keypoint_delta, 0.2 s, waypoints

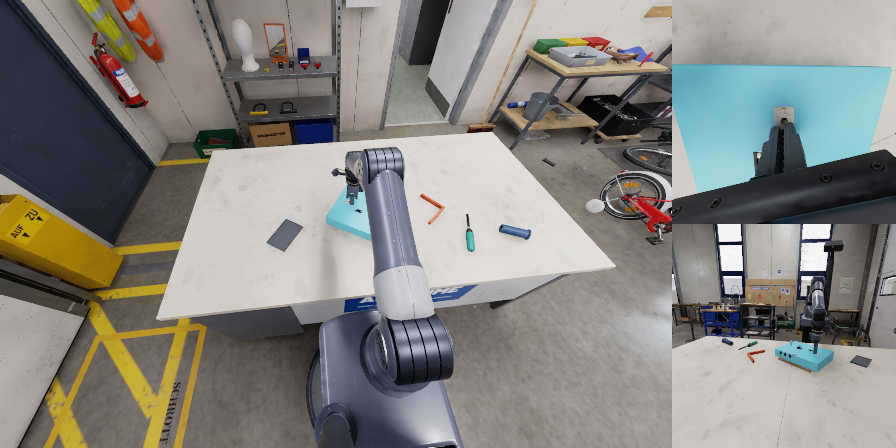R 73 762 682, 0 100 -1, 14 1 99, 5. Base. Head -6 54. Camera 843, 0 81 59, 100 0 0

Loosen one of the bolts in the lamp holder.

R500501500500501504499500495 B500500500
